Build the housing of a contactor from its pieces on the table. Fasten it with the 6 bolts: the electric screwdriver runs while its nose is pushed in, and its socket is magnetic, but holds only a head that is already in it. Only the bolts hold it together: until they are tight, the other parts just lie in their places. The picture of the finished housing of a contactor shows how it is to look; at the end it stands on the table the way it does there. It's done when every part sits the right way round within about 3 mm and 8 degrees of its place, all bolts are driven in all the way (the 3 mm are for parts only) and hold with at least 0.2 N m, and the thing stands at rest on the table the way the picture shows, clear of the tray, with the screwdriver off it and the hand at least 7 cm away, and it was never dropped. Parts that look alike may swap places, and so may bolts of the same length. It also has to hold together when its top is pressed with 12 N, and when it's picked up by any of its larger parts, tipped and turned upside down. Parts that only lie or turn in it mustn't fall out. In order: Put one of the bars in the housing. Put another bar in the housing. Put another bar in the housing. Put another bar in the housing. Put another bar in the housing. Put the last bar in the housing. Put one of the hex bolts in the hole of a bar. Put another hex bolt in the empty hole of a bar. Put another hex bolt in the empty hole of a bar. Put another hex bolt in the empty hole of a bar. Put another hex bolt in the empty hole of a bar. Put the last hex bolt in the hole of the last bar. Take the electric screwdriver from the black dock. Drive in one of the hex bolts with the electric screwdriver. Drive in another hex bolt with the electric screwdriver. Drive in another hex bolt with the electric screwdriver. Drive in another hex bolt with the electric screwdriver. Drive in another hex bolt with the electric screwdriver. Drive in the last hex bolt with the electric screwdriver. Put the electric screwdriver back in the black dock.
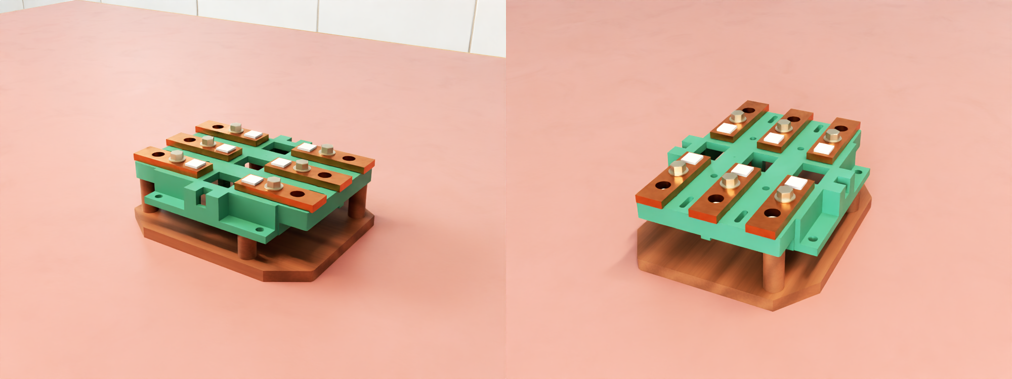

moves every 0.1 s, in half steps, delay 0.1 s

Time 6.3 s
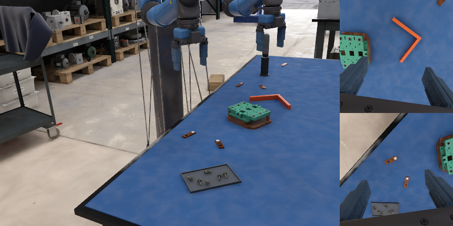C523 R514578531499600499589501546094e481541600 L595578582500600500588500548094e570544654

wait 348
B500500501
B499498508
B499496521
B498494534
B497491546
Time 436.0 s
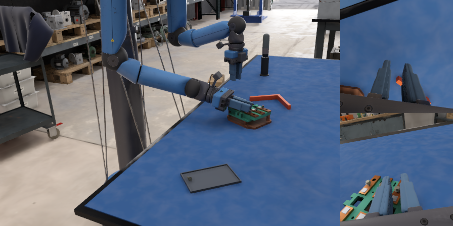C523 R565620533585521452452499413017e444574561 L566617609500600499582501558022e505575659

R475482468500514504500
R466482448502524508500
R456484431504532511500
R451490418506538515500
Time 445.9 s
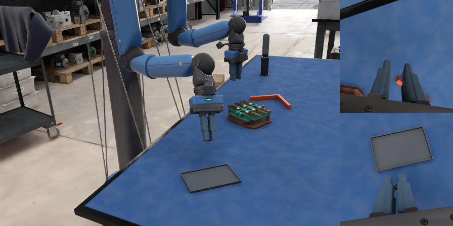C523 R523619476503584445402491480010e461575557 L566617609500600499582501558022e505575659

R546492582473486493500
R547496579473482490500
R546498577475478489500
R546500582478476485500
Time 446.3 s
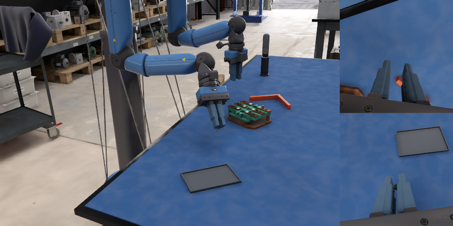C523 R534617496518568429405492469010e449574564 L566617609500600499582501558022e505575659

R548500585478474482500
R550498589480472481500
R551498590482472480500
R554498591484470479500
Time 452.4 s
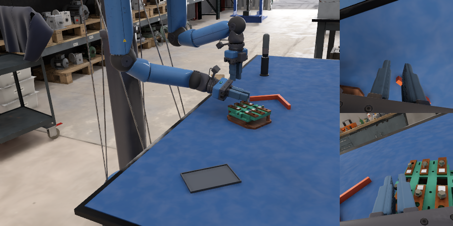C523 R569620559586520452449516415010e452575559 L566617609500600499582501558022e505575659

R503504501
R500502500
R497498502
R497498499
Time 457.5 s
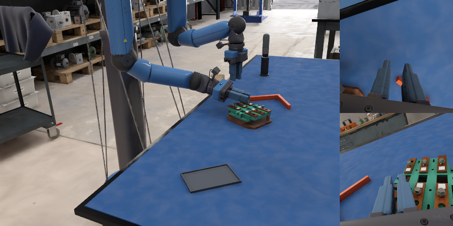C523 R569621558586520453449516415010e453575560 L566617609500600499582501558022e505575659

hold
hold
hold
hold
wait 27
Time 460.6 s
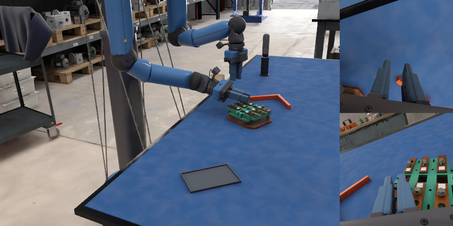C523 R569621558586520453449516415010e453575560 L566617609500600499582501558022e505575659

hold
hold
hold
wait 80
R498500501500500500515
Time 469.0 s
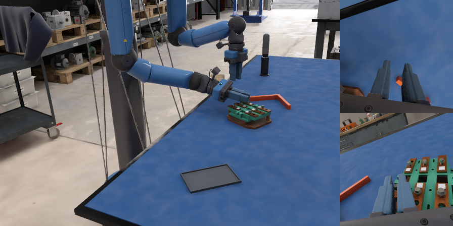C523 R569621558586520453449516415010e453575560 L566617609500600499582501558022e505575659

R498500501500500500508
hold
hold
hold
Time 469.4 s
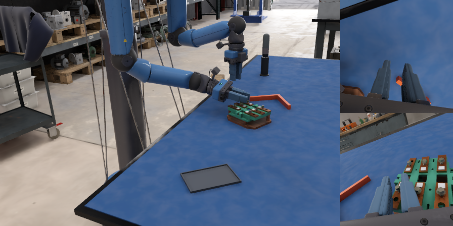C523 R569621558586520453449516415018e453575559 L566617609500600499582501558022e505575659

R500498500
R500494500
R498490501
R497486502
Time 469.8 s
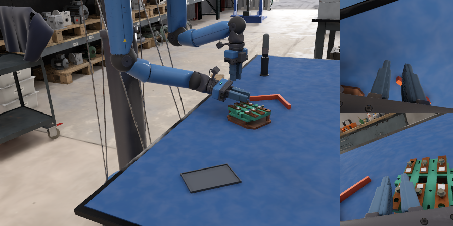C523 R569620558586520453449516415018e452575559 L566617609500600499582501558022e505575659

R497480502499500498500
R498470501501500495500
R500466500502500492500
R503466501503500489500
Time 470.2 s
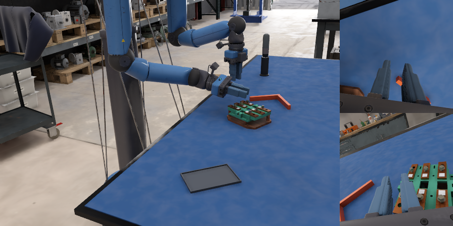C523 R568614559586518453450519415018e450574558 L566617609500600499582501558022e505575659

R504472500504500491500
R503480498504500491500
R501488497
hold
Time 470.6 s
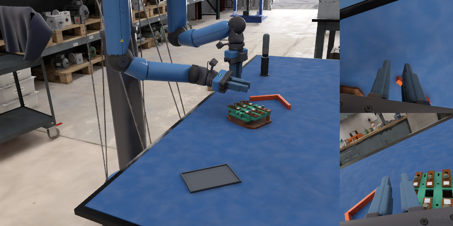C523 R569610559587514453451524416018e449574558 L566617609500600499582501558022e505575659

hold
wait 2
R500494500 L500494500
R500484500e500484500 L500484500e500484500
R500470500e501466502 L500470500e500466500
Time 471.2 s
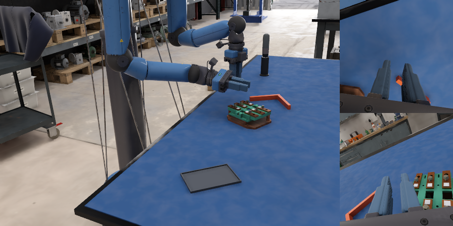C523 R569609558587513453451524416018e449574558 L566616609500600499582501558022e505575659

R500458500e503454501 L500458500e498454501
R500450500e500448500 L498450501e498448501
R500442500e500440500 L498442501e498440501
R500436500e501430502 L500438500e500430500
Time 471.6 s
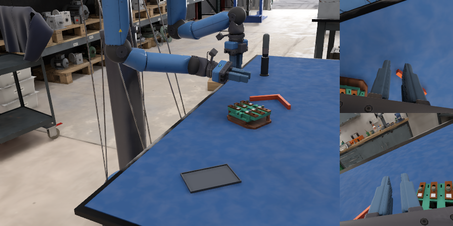C523 R569597558587513453451524416018e449563558 L566604609500600499582501558022e505563659

R500434500e503422501 L502436499e500422500
R500436500e506416503 L500436500e497414502
R500444500e509412504 L500442500e495410503
R500452500e509414504 L500452500e496412505
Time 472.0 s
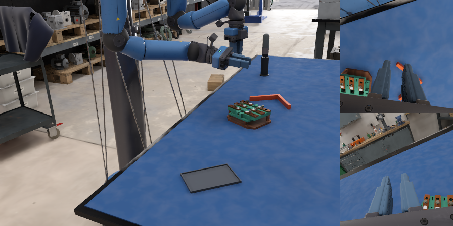C523 R569584558587514453451524416018e448556557 L566592609500600498582501558022e506556658

R498464501e510420506 L500464500e494420506
R500476500e510434506 L500478500e494432506
R500490500e509452504 L502490499e496452505
hold
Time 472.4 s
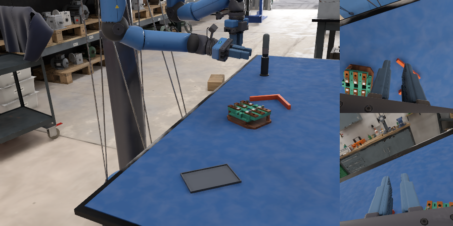C523 R569577558587513453451524416018e448546558 L566585609500600499582501558022e506546658

L500500500
hold
hold
hold
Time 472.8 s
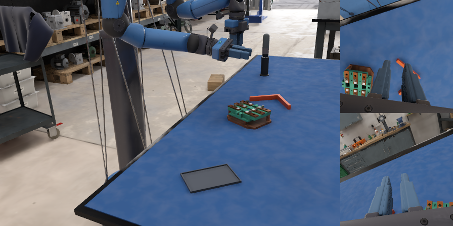C523 R569577558587513453451524416018e449543558 L566585609500600499582501558022e505543659

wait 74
R499500498503500501503 L501498502500500500504
R498504497508502502500 L505496509499498498500
R497512495516506504500 L512490521498494497500
R497520490529510507495 L523482536497490495500
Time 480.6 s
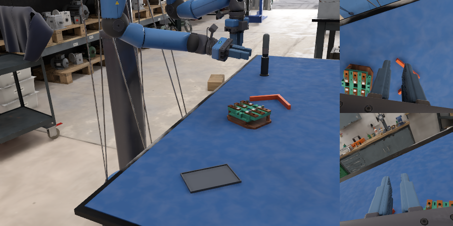C523 R569578558587516453451526417020e449543558 L567585610500600499581501558022e505543659

R497526486543516510493 L535478549496486493504
R496530484554520513500 L545478562496482493500
R495530482561520514496 L549480571498478492505
R492526482567522513500 L553484573500478491500
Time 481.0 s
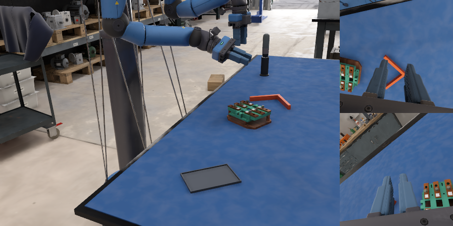C523 R568584555580537452439545434014e449543558 L574580621505600496575499566030e503543659

R491520484568522510500 L556490574501480493504
R494512485568522507500 L558494578502480496500
R497508486569522504497 L559496579503482498505
R498506488568520503506 L559496584503484498500
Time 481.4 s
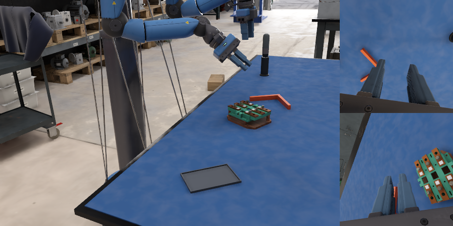C523 R566588551569564466428564475012e448543560 L586578637510599496563497578039e506543656

R497506490567518501500 L558498586502484499504
R498504492568518498500 L557500585503486501500
R498504492567518496500 L558502582504488500504
R497514490565518497500 L555502581504490502500
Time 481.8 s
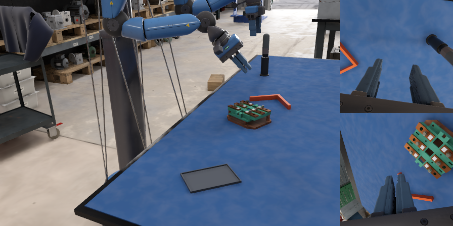C523 R566590549565575493427565521008e449543562 L599577656510599498553496584048e516543655

R494530490564518500503 L553502580502492503500
R495548491565518505503 L551504581501494506500
R498564492562518508496 L550508580500496509500
R498576492559520510500 L543510568500496509500
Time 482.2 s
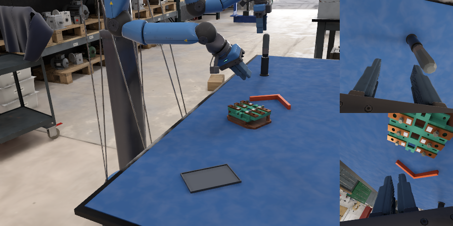C523 R565597547566572522433544559011e453543563 L610578674507600500548497588052e531541659

R496578493554520511500 L534510552499496507504
R498572492545516511500 L524504535500498504500
R498562492533512509500 L514500520502500503500
R497548495519508505500 L507498508501500502497
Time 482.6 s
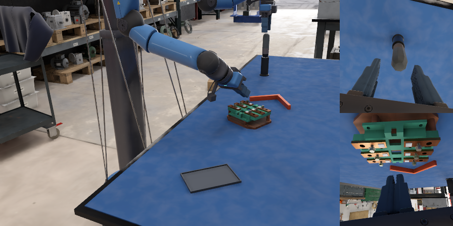C523 R565613546565564541440510580004e464543557 L618580686501600499546501589056e542537664

R497534499511504503500
R501520502504502502500
R501510502 L498500501500500500507
hold
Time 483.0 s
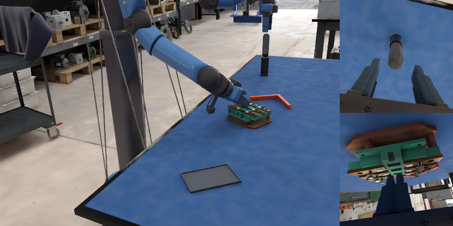C523 R565621545566561545444500583004e470542553 L619580687500600499546501589056e544536665

R500500500
hold
R500500500
hold
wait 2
